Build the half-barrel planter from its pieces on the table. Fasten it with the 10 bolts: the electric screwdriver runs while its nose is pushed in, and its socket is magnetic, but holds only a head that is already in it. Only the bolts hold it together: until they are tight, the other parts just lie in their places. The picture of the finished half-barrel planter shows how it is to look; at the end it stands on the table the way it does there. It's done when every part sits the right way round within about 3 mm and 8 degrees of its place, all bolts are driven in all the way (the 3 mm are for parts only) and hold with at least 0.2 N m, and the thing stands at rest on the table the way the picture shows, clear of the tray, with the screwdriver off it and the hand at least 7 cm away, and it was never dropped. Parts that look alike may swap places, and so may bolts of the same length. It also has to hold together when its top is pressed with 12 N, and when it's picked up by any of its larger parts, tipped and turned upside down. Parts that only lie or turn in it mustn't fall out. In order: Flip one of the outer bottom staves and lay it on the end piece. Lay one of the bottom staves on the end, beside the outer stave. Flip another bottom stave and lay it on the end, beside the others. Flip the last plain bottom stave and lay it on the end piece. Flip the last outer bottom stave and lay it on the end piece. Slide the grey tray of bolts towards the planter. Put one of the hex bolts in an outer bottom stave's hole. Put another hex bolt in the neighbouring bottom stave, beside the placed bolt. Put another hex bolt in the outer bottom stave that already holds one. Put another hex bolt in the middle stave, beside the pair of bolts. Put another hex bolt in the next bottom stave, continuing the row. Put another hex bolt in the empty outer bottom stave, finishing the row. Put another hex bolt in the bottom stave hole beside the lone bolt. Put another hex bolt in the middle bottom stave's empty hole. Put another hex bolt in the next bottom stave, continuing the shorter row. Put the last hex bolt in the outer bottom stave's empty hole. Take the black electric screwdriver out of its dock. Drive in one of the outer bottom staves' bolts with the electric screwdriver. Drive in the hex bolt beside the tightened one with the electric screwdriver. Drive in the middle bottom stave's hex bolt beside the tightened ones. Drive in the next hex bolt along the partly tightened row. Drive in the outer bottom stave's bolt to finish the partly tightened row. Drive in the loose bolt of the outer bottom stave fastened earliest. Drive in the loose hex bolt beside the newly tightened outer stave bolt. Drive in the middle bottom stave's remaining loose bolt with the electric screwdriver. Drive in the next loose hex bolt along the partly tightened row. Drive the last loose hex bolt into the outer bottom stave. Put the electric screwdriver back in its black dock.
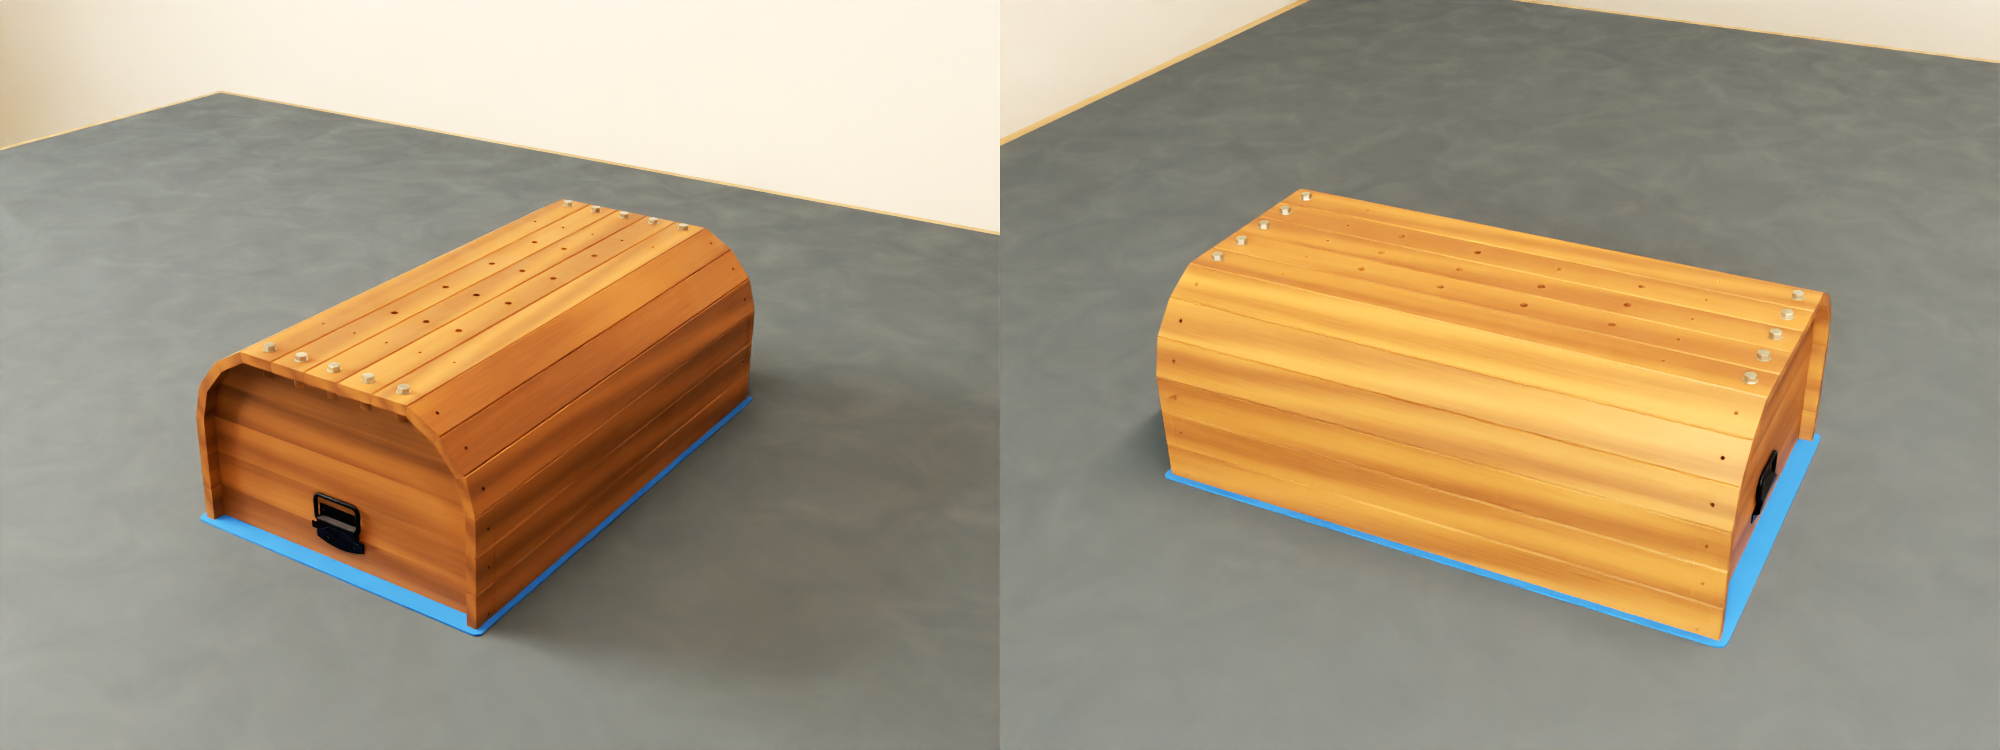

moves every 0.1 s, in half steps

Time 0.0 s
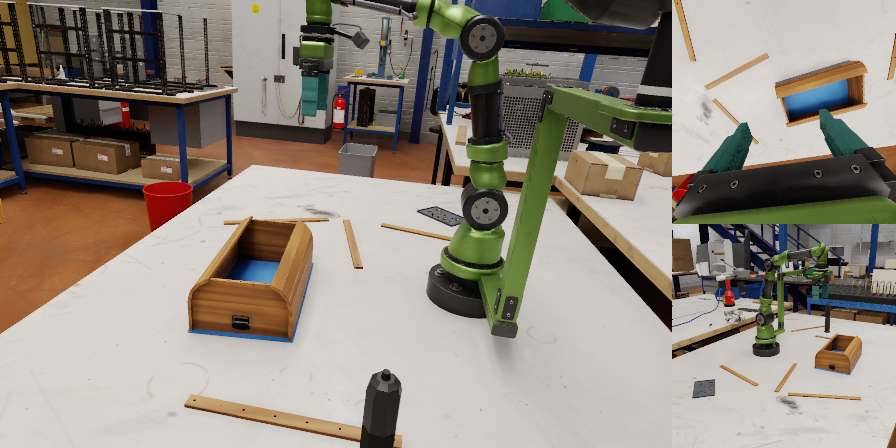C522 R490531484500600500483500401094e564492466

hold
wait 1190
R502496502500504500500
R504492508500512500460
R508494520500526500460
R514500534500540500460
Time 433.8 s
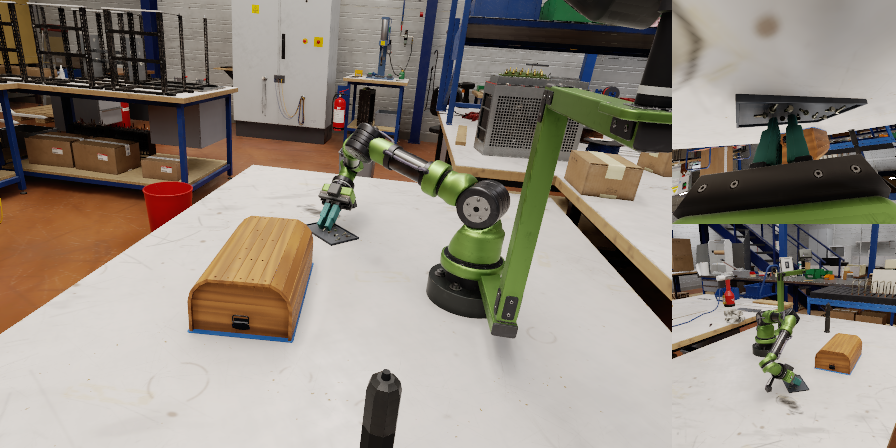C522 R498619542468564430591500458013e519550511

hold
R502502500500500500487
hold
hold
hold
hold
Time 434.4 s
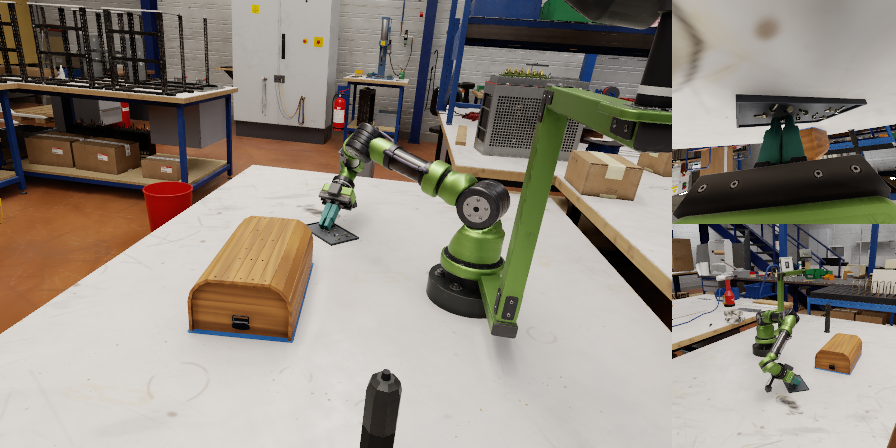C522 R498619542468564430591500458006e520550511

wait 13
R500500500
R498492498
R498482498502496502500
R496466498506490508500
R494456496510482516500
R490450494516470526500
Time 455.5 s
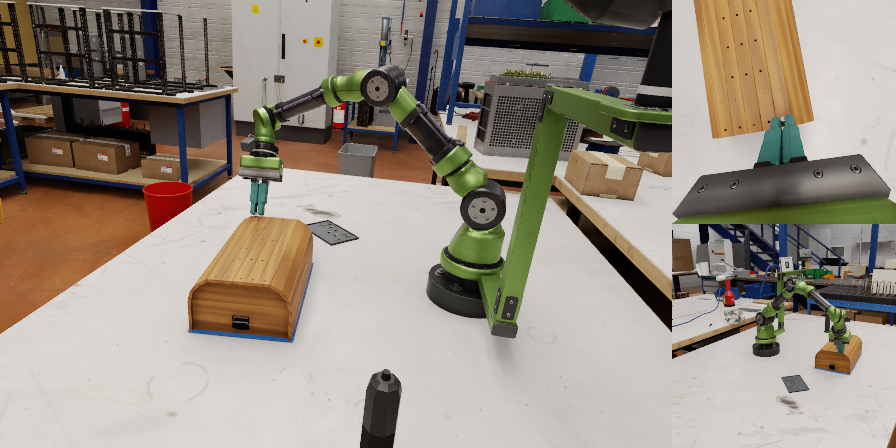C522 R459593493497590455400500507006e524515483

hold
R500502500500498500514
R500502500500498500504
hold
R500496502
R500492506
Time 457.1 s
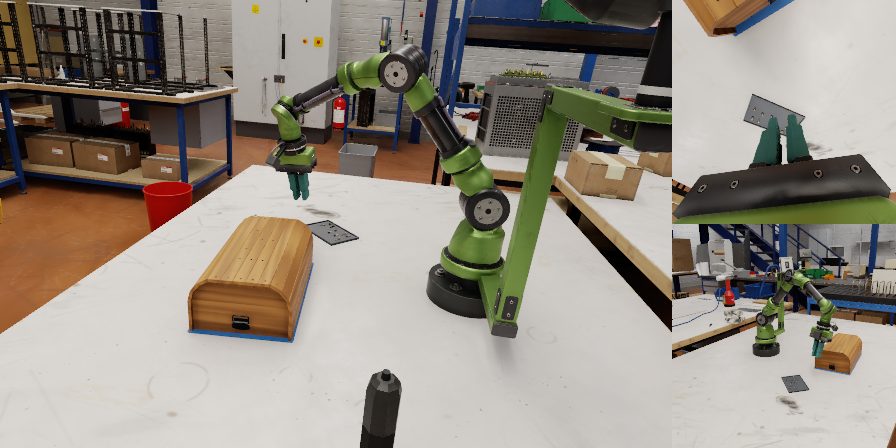C522 R485592526519595524406511531013e531506470

R574554562556512490500e478516448
R566564552554512490500
R550566540544510492500
R534566528532506496500
R520556516518502498500
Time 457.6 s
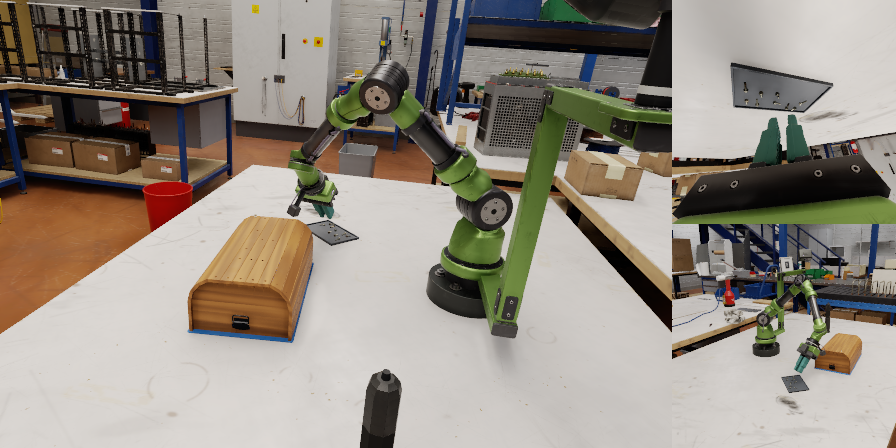C522 R501609539529575559410501543013e521516457

R510538506508500500500
R502518502502500500500
R500506500
hold
hold
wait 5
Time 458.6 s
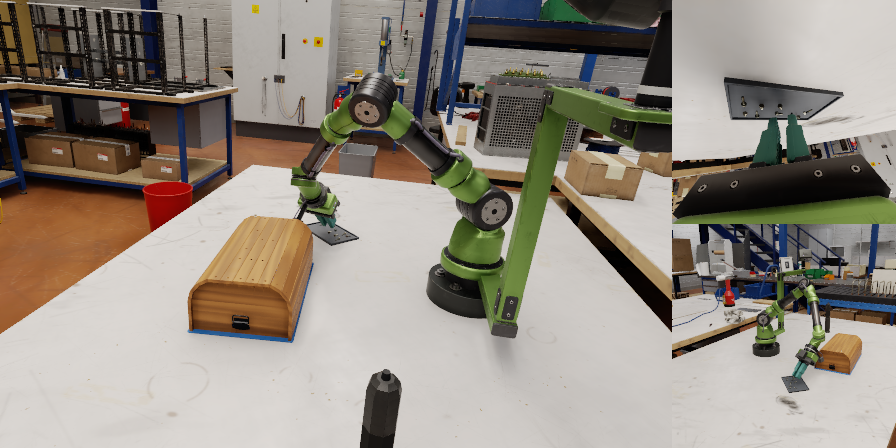C522 R502614540530573562410500543013e517520456

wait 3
R502504500
R502510500
R502518502
R502522504
R502518502
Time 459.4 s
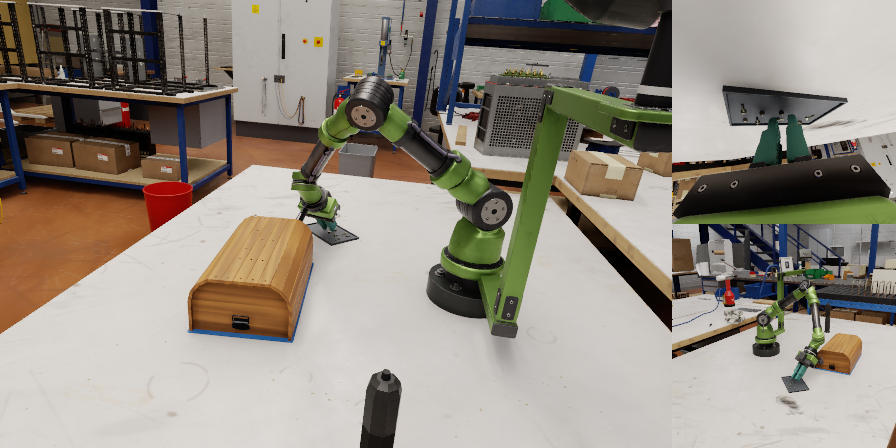C522 R502617540530573562410500543013e516522457

R502512500
R500508500
hold
R500500500
R500500500500500500487
hold
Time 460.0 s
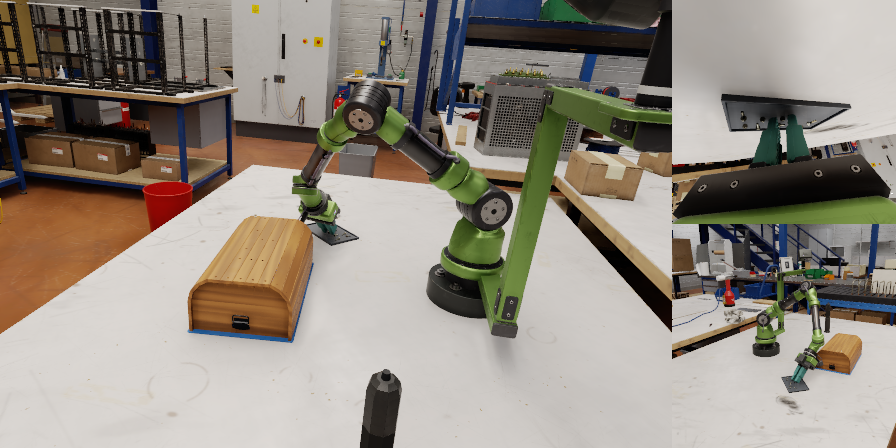C522 R502619540530573562410500543013e515523457

hold
hold
hold
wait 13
R500496500
R500490498
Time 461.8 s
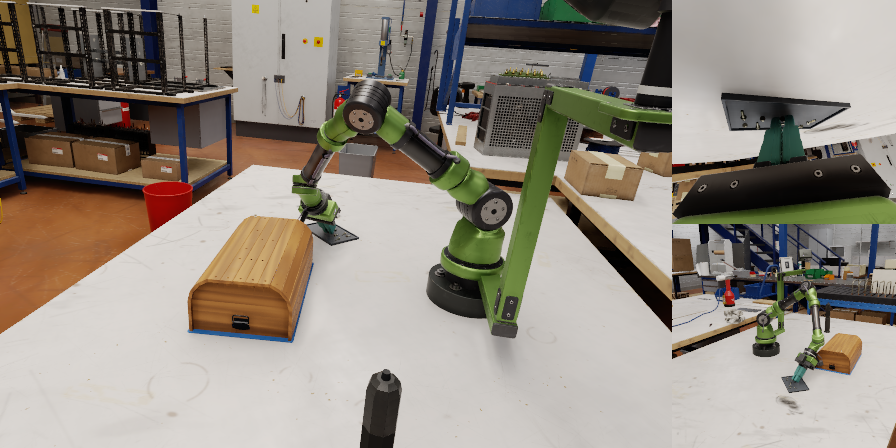C522 R502618540530573562410500543006e515523457

R498476496496500500500
R494458492486498502500
R484442484474496504500
R470430474460494504500
R456426462448490506500
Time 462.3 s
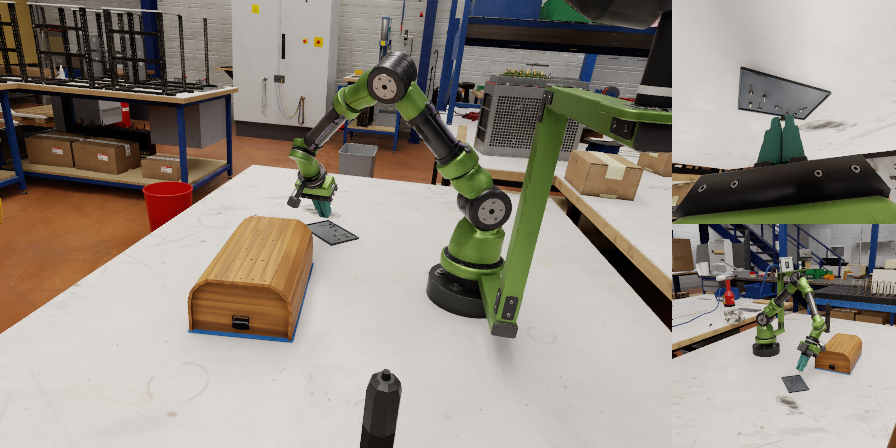C522 R497604536525587543408507539006e526511464

R444428452442488510500
R434436442440488512500
R428444430438488514500
R426454422438486516500
R426466418438486518500
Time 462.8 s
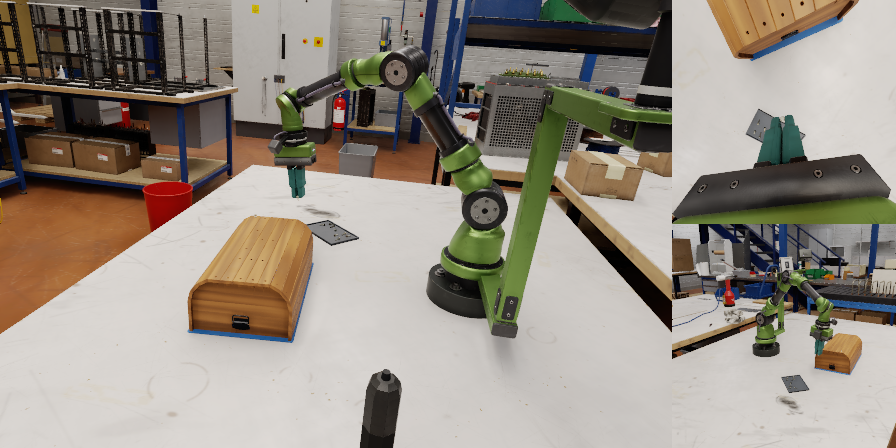C522 R479588518510599491403512521006e533506477

R430478418440486520500
R438492420440488520500
R450506426446490520500
R464518440460492516500
R478524456474494510500
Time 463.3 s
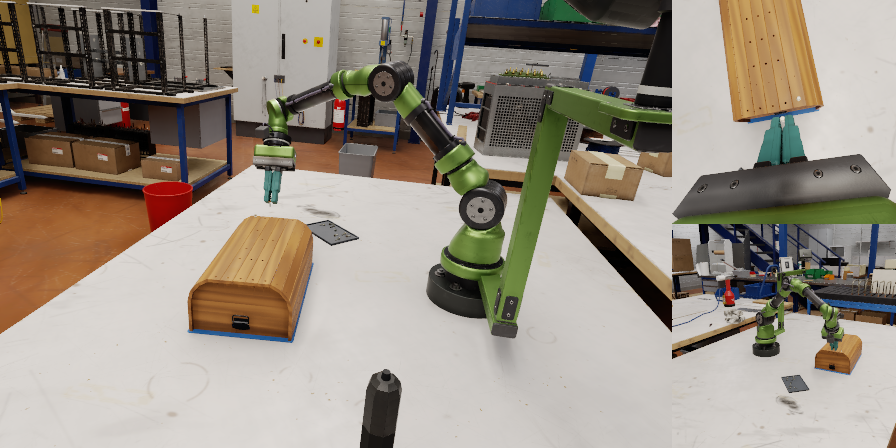C522 R465588499497586448400501507006e528513487

R490522474486498506500
R496514486
R498506494
R500502498
hold
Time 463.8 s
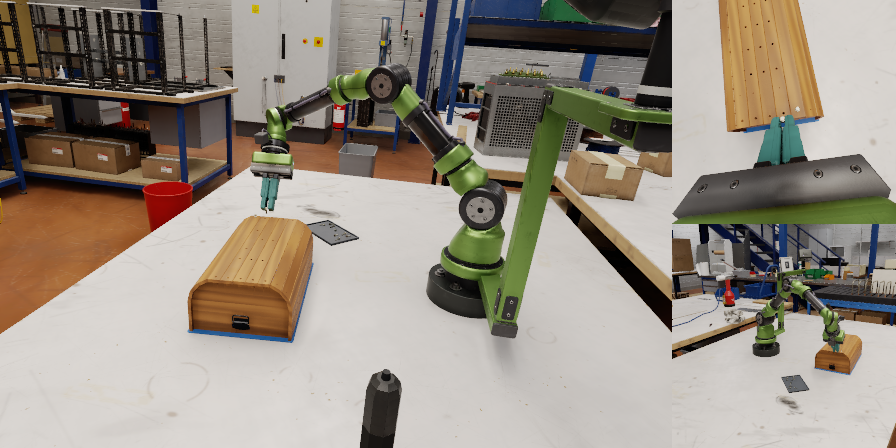C522 R464590496496583445400500507006e527514487

hold
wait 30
R498502496
R498504490
R498504486
R498504486
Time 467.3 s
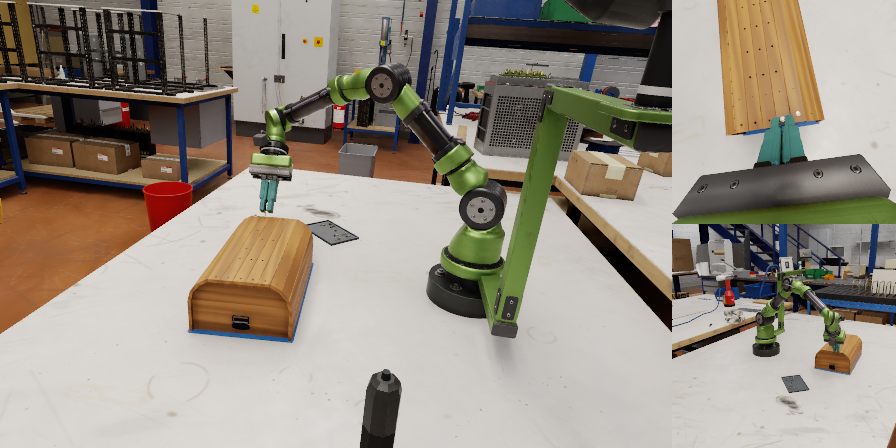C522 R464591494496584445400500507006e527514487

R498504490
R500504496
R500504498
R500504500
R500504500
